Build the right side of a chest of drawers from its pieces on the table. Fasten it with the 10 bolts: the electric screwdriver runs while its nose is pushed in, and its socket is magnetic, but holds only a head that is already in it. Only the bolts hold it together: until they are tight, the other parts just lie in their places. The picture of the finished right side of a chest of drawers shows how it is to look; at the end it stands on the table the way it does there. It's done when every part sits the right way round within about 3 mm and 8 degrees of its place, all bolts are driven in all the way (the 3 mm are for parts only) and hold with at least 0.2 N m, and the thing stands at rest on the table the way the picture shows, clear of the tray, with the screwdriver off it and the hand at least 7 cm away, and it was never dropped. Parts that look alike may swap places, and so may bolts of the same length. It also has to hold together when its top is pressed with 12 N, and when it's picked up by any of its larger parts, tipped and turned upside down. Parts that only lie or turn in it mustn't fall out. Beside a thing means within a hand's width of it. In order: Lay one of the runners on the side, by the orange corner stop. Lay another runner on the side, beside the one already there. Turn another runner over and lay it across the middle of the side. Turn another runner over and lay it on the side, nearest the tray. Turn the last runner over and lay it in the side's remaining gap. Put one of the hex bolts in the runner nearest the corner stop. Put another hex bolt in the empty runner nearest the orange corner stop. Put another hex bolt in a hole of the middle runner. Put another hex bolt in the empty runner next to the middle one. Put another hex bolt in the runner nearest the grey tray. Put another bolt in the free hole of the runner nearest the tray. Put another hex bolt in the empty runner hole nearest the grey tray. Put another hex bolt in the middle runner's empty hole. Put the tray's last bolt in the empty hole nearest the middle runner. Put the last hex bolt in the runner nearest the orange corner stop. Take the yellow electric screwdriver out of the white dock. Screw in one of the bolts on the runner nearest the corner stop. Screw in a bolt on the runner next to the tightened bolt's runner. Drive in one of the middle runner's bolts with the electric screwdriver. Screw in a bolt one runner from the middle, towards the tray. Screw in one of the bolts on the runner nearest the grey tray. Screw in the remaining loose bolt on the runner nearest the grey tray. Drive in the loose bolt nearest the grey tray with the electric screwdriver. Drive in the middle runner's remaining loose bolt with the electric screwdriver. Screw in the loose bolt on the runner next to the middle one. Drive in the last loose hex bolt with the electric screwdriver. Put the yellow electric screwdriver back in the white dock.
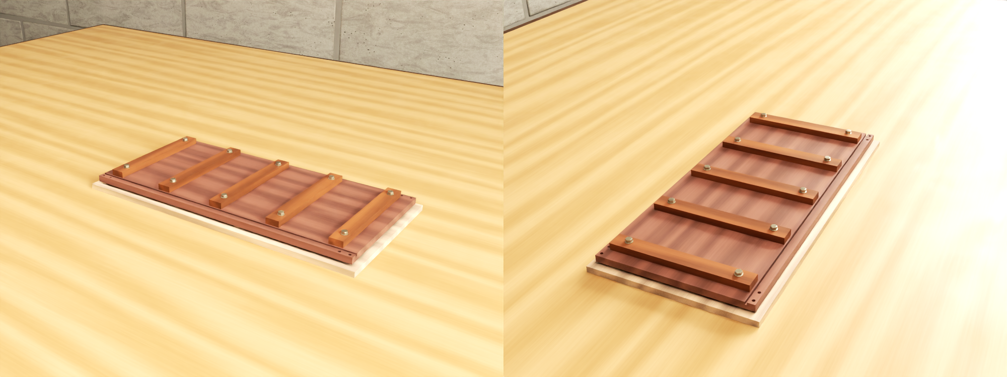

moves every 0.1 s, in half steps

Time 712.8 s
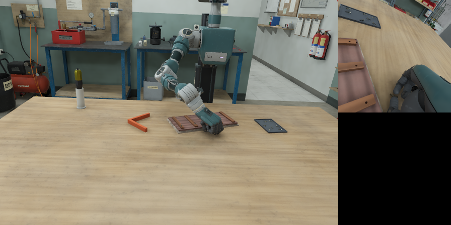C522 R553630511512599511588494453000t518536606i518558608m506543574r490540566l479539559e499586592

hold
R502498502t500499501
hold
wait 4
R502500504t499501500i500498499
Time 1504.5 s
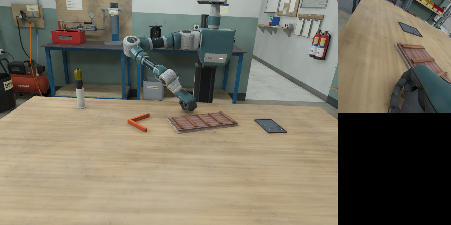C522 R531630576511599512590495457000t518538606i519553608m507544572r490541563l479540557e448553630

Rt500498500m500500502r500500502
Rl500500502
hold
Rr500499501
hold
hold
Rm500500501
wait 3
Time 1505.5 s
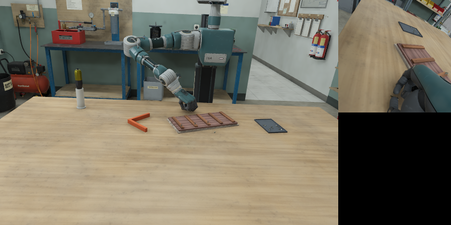C522 R531630576511599512590495457000t518536606i518558608m507544574r490540566l479539559e448553630

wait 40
R500492498
R495480492500500498500
R493476488
R493480488
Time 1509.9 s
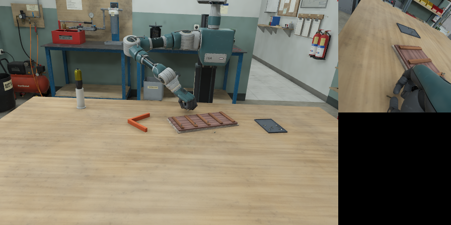C522 R530627574512599512590494457000t518536606i518558608m507544574r490540566l479539559e448552631

R495490492
hold
hold
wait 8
R502498500
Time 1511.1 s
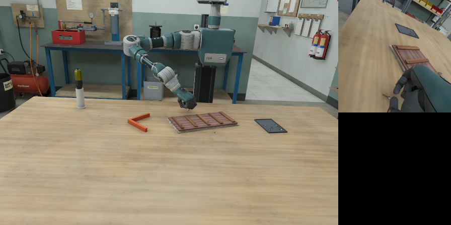C522 R529626573512599512590494457000t518536606i518558608m507544574r490540566l479539559e448552631

hold
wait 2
R504502504
R507504508498498500500
R507506512500496500500
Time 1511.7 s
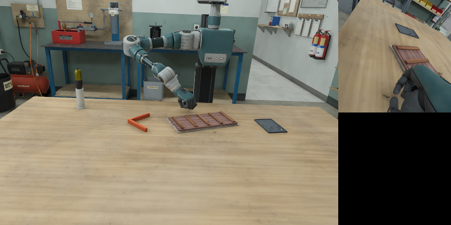C522 R530626573512599512590494457000t518536606i518558608m507544574r490540566l479539559e448552631

R507504512500496500500
R507504510500496500500
R507504510
R505506508500498500500
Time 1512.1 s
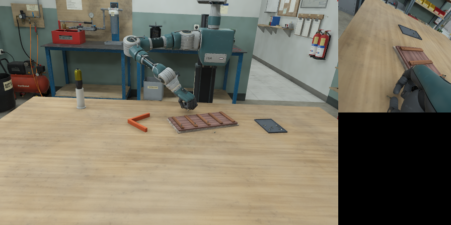C522 R531628575512599512591494460000t518536606i518558608m507544574r490540566l479539559e448553631

R502508506
R502510502
R502510502
R502510502
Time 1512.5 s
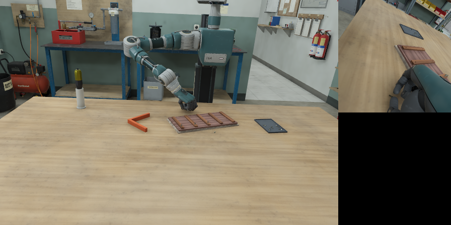C522 R531629576512599512592494460000t518536606i518558608m507544574r490540566l479539559e448553630

R502508502
R502506502
R502498502
Rt500499501
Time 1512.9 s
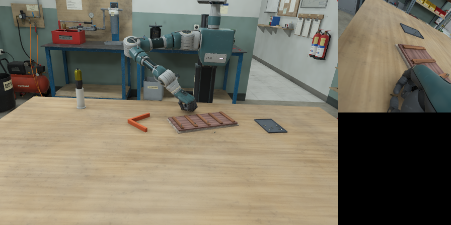C522 R531630576512599512592494460000t518537606i518558608m507544574r490540566l479539559e448554630

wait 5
R502500502
Rt500503500i501496500
R502502502t500504500i501495500
Ri501495500
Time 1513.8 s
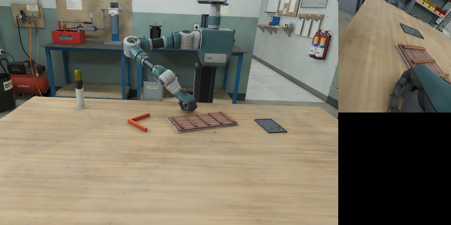C522 R531630576512599512592494460000t518538606i519555608m507544574r490540566l479539559e448554630

Rt500503500i500496499
Rt500503500
Rt500499500
Rt500500499m500500498r500500498l500500499
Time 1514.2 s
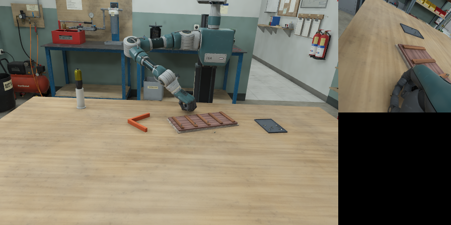C522 R531630576512599512592494460000t518540606i519553608m507544574r490540566l479539559e448554630

Rm500500497r500500497l500500497
Rt500502499i500498499m500500497
Rm500500497r500500497
Rm500500497r500501498l500501498
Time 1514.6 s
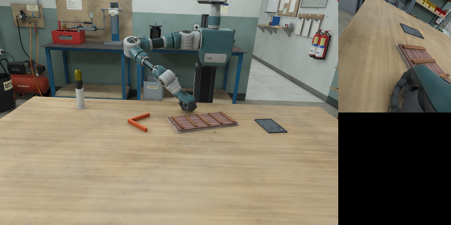C522 R531630576512599512592494460000t518539606i519552607m507544572r490540563l478540557e448554630

hold
Rm500500498r500501499
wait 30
Ri500498500
hold
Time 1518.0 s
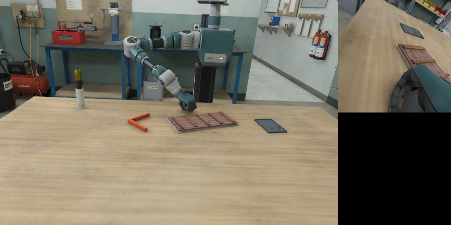C522 R531630576512599512592494460000t518539606i519552608m507544568r490541561l478541555e448554630

hold
hold
hold
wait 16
R500498502i500499500
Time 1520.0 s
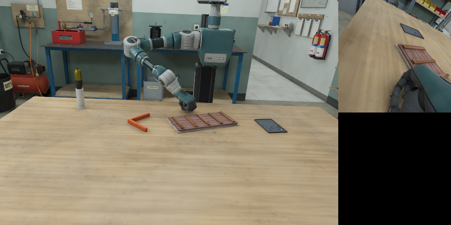C522 R531630576512599512592494460000t518539606i519552608m507544568r490541561l478541555e448554630

R502496502t500501499m500500501
R504482498496498502500r500500501l501499501
R510464493492498505500m499500502
R525448478481496509500
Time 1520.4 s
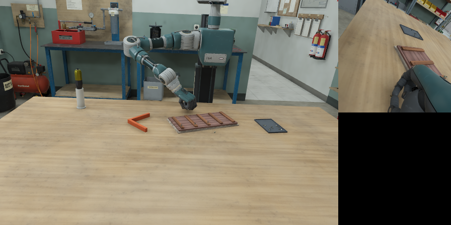C522 R531627575511599510592494461000t517539606i519552608m507544569r490541562l479540556e448553630

R539440461467496514500t500501500r500500501l500500501
R555444446455494521500m500500501
R562454440449492523500l500500501
R564466436447492524500m500500501r500500501
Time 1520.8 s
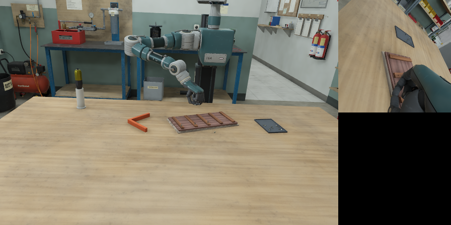C522 R538618566500599487594495465000t517539606i519552608m506543570r490541563l479540557e451551622

R562472434445492522500
R560480434443494520500m500500501
R562488434443494520500
R562498434443494520500
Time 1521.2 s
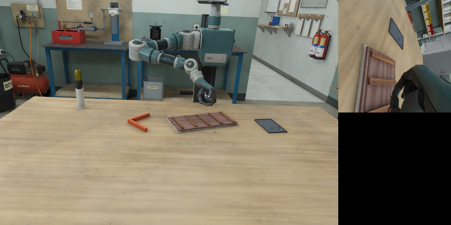C522 R552612549487584448596498472000t517539606i519552608m506543571r490541563l479540557e460556609

R562504432443494520500
R556518434445494518500e555564458
R552532436447494516500
R539544451459496513500
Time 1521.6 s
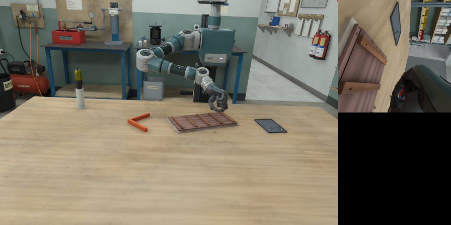C522 R563613534481557420597499476000t517539606i519552608m506543571r490541563l479540557e471568600

R524544470472498508500
R509532487486498505500
R502516498494498502500
hold
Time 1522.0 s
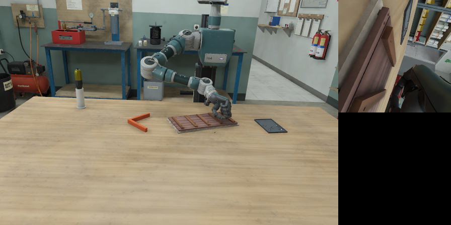C522 R566619530480546413598500478000t517539606i519552608m506543571r490541563l479540557e475576600

hold
R502500502
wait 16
Ri500499499
hold
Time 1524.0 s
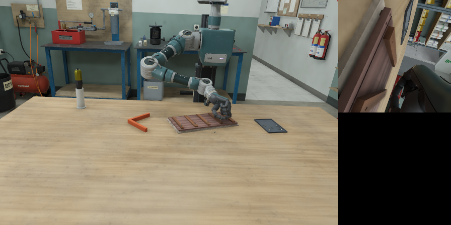C522 R566619530480546413598500478000t517539606i519552608m506543571r490541563l479540557e475576600

hold
hold
hold
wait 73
R500502502
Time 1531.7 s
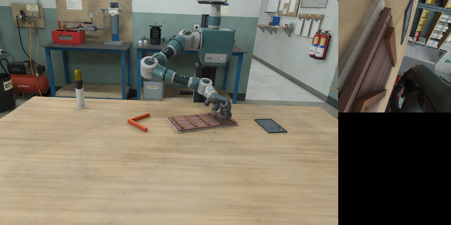C522 R566619530480546413598500478000t517539606i519552608m506543571r490541563l479540557e475576600

R498506502
R498508504
R498508504
hold
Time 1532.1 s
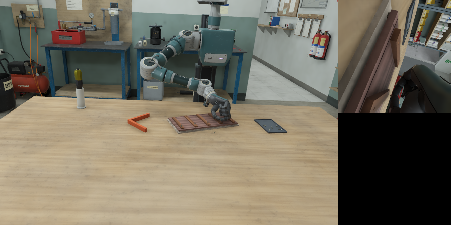C522 R565621530480546413598500478000t517539606i519552608m506543571r490541563l479540557e475577601

R498502502
R500500502
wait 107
R502500502
hold
R504500502
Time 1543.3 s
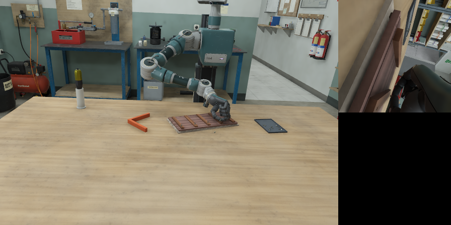C522 R565621530480546413598500478000t517539606i519552608m506543571r490541563l479540557e475578601

R504500502
hold
R502500502
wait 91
R502500500
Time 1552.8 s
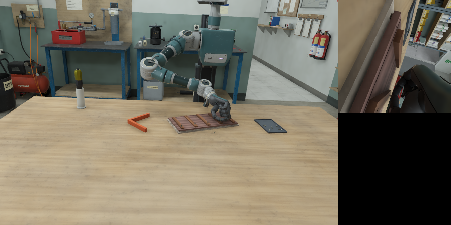C522 R566622530480546413598500478000t517539606i519552608m506543571r490541563l479540557e475578601

R502502500
hold
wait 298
R502500502
R502502502
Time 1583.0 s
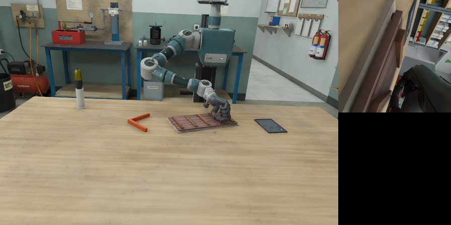C522 R566622530480546413598500478000t517539606i519552608m506543571r490541563l479540557e475578601

hold
hold
hold
hold
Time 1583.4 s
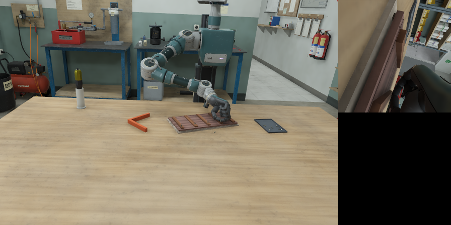C522 R566622530480546413598500478000t517540606i519552608m506543571r490541563l479540557e476578601

hold
hold
hold
hold
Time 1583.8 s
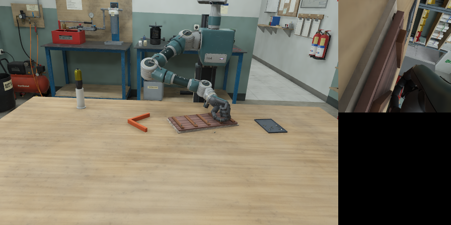C522 R566622530480546413598500478000t517540606i519552608m506543571r490541563l479540557e476578601

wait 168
R502498502
R500496502
hold
R498498500
R500500500
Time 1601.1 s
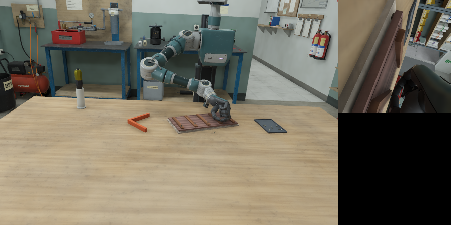C522 R565622530480546413598500478000t517540606i519552608m506543571r490541563l479540557e475578601

hold
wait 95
R502500502
R502502504
hold
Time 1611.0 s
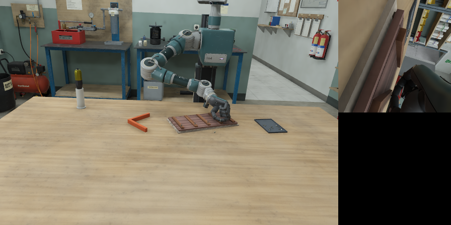C522 R565622530480546413598500478000t517540606i519552608m506543571r490541563l479540557e475578601

hold
hold
hold
hold
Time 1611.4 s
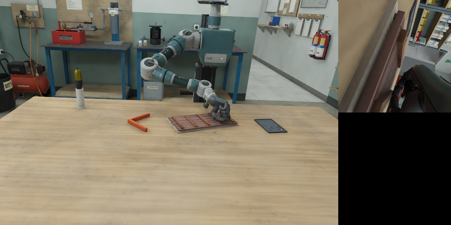C522 R565622530480546413598500478000t517540606i519552608m506543571r490541563l479540557e475578601

hold
hold
hold
hold
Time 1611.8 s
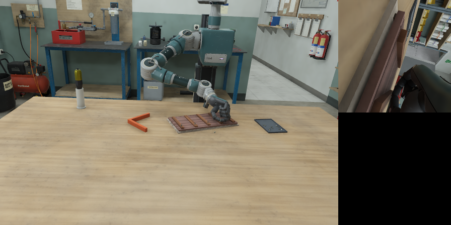C522 R565622530480546413598500478000t517539606i519552608m506543571r490541563l479540557e475578601

hold
hold
hold
hold
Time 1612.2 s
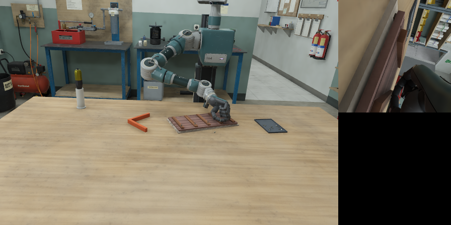C522 R565622530480546413598500478000t517539606i519552608m506544571r490541563l479540557e475578601

hold
hold
hold
hold
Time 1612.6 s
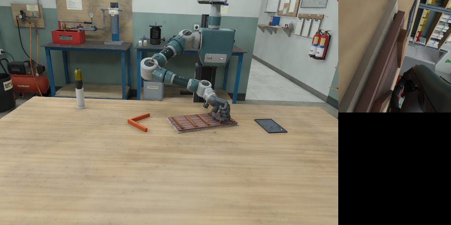C522 R565622530480546413598500478000t517539606i519552608m506544571r490541563l479540557e475578601

hold
hold
hold
hold
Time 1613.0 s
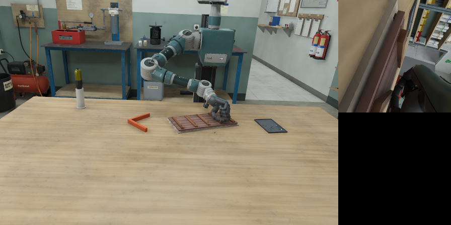C522 R565622530480546413598500478000t517540606i519552608m506544571r490541563l479540557e475578601

hold
hold
hold
hold
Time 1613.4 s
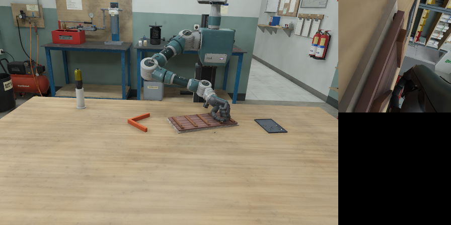C522 R565622530480546413598500478000t517540606i519552608m506544571r490541563l479540557e475578601

hold
hold
hold
hold
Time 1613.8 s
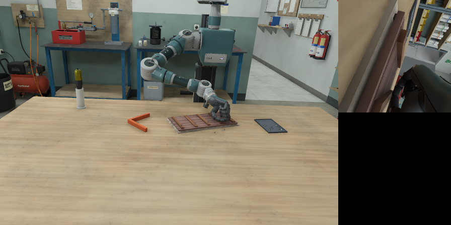C522 R565622530480546413598500478000t517539606i519552608m506544572r490541563l479540557e475578601

hold
hold
hold
hold
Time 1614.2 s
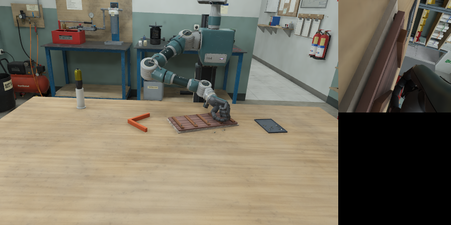C522 R565622530480546413598500478000t517540606i519552608m506544571r490541563l479540557e475578601

hold
hold
hold
hold
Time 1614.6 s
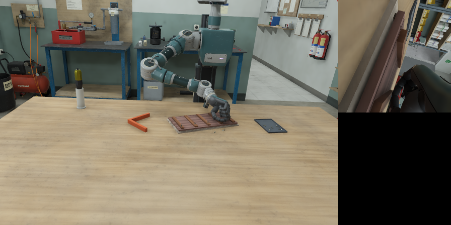C522 R565622530480546413598500478000t517540606i519552608m506543571r490541563l479540557e475578601

hold
hold
hold
hold
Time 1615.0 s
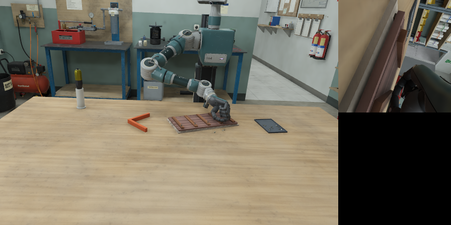C522 R565622530480546413598500478000t517540606i519551608m506543571r490541563l479540557e475578601

hold
hold
hold
hold
hold
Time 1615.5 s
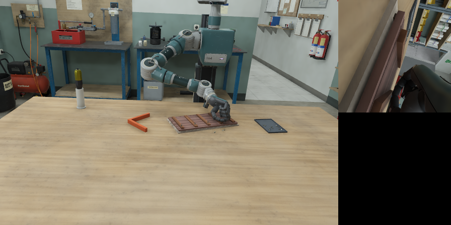C522 R565622530480546413598500478000t517540606i519552608m506544571r490541563l479540557e475578601

hold
hold
hold
hold
hold
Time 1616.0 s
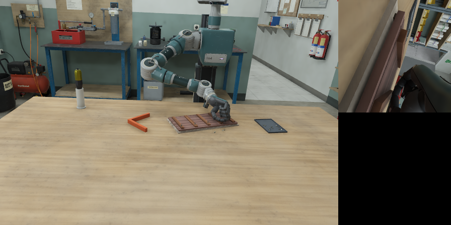C522 R565622530480546413598500478000t517540606i519552608m506544571r490541563l479540557e475578601

hold
hold
hold
hold
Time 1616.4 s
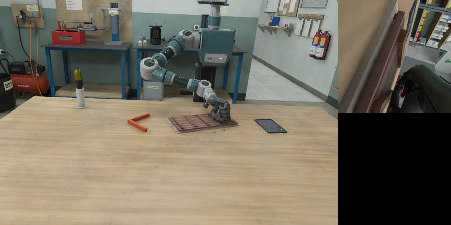C522 R565622530480546413598500478000t517540606i519552608m506544571r490541563l479540557e475578601

hold
hold
hold
hold
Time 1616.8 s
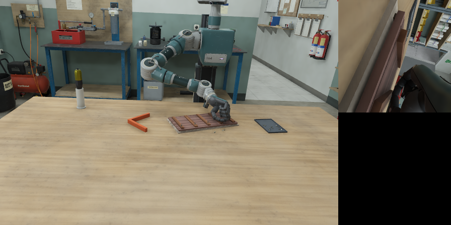C522 R565622530480546413598500478000t517540606i519552608m506544571r490541563l479540557e475578601

hold
hold
hold
hold
hold
